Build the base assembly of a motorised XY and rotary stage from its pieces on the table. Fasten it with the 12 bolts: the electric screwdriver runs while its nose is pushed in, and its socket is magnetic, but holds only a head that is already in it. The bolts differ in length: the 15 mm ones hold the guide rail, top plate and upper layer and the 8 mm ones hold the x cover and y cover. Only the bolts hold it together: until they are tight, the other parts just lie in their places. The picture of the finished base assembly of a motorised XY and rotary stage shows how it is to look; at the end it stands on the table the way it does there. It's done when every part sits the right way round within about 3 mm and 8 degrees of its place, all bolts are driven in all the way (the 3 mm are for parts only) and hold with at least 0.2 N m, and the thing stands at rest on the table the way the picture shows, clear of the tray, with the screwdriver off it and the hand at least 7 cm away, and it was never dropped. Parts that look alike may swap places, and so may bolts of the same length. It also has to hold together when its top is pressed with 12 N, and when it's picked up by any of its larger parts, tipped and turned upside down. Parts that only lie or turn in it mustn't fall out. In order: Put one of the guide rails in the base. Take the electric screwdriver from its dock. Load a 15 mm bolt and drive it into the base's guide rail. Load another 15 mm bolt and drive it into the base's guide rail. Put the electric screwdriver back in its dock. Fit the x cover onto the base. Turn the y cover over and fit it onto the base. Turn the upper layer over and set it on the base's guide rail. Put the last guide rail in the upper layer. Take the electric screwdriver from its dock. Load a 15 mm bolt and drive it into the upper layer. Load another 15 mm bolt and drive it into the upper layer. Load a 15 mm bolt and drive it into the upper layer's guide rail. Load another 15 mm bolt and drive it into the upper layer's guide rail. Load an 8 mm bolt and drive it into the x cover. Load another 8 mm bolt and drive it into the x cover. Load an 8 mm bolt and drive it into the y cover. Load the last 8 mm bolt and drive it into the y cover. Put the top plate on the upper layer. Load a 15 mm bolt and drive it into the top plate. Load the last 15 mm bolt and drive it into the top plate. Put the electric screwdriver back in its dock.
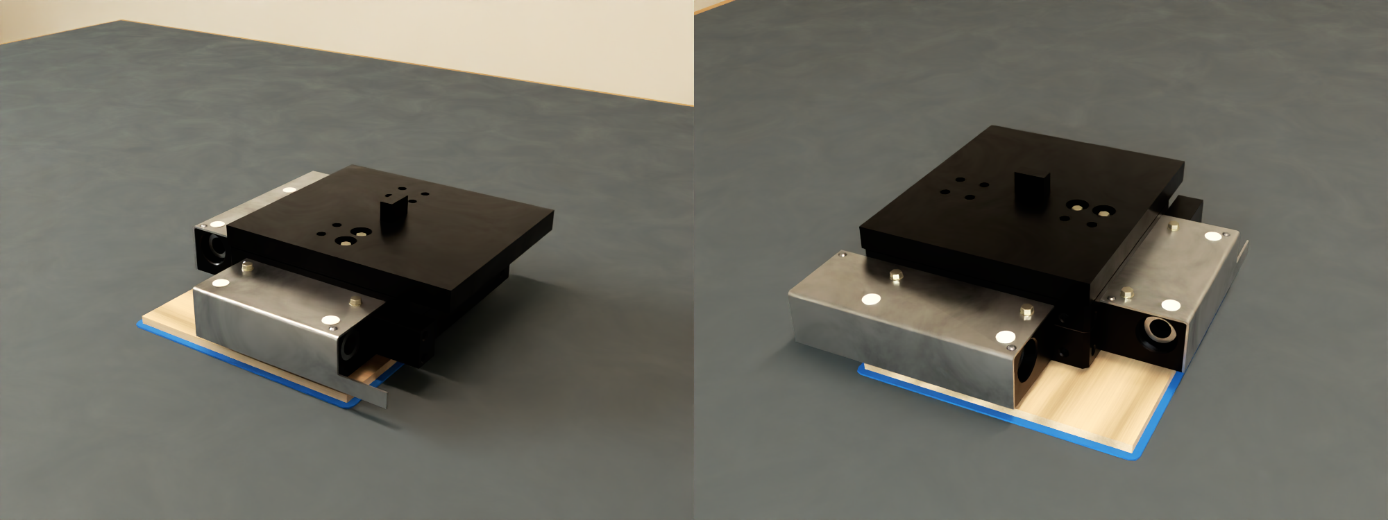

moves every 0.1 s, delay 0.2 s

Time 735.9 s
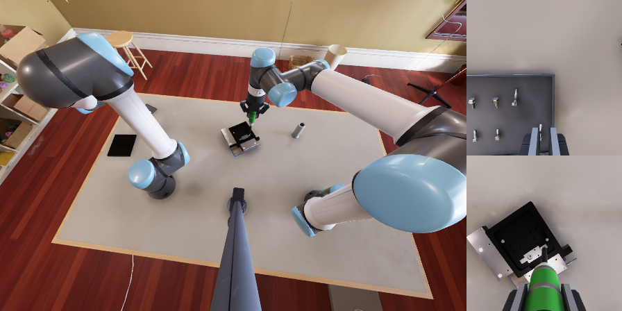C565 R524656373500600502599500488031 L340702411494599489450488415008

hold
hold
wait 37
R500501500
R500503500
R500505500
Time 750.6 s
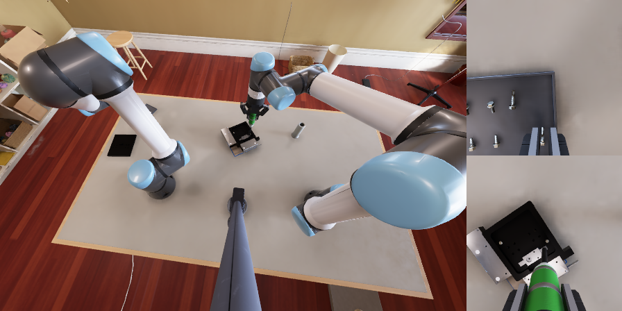C565 R525658373500600502599501488031 L340706412493599490444488418008

R477477493 L500503500
R465482489 L500502500
R457486486
R453489484
R452489484 L500502500
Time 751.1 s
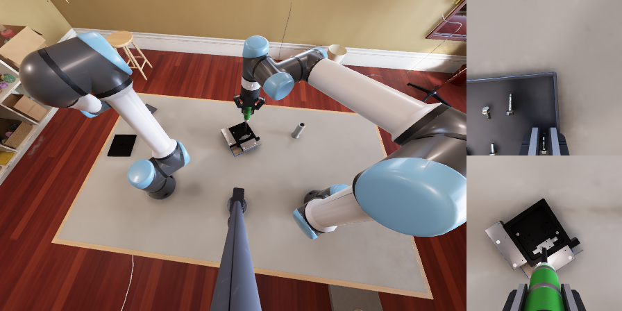C565 R515646370500600503599500488031 L340708412493599490444488418008

R452489484
R452489485
R453489486
R456490487
R466492489
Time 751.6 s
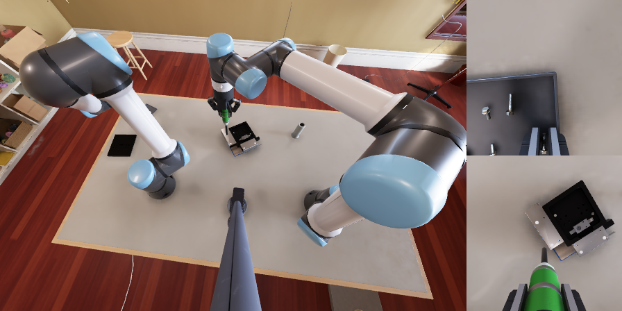C565 R489640362501600503599500488031 L340708412493599490444488418008

R478495492
R489497496
hold
hold
hold
